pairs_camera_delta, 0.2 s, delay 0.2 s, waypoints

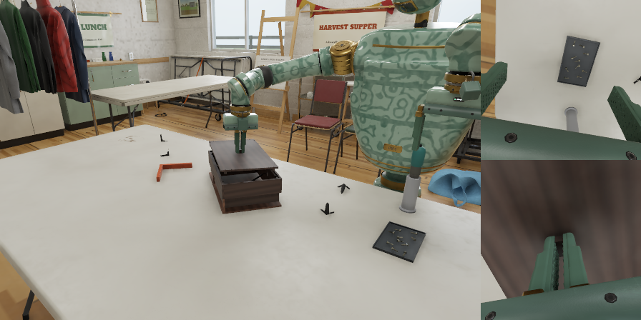R -2 -37 1098, -2 94 34, 98 -5 20, 7. L 423 -20 650, 1 93 36, -76 -23 61, 110. Base. Camera 515, -1 -93 -36

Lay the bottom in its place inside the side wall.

R: position x=+2 y=+10 z=+3 grip=-7 | L: position x=+0 y=+0 z=+0 rotation rx=+0.4 ry=-0.1 rz=+0.1 | base forward=+0 left=+1 turn_left=+0.0
